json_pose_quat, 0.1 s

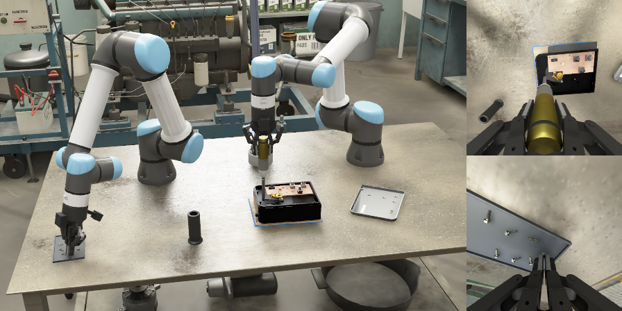R 555 -694 30, 16 -23 -96, 82 57 0, 2. L 411 -64 250, 0 -1 -100, 13 99 0, 37. Camera 2127 -376 1045, -90 11 -43, 14 99 -3
{"right": {"position": [0.555, -0.694, 0.030], "rotation": [0.125, 0.457, 0.878, -0.068], "gripper": 0.002}, "left": {"position": [0.411, -0.064, 0.250], "rotation": [0.002, 0.063, 0.998, -0.003], "gripper": 0.037}}

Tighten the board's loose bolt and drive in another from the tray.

{"right": {"gripper": 0.000}, "left": {"position": [0.411, -0.064, 0.254], "rotation": [0.002, 0.063, 0.998, -0.004], "gripper": 0.027}}
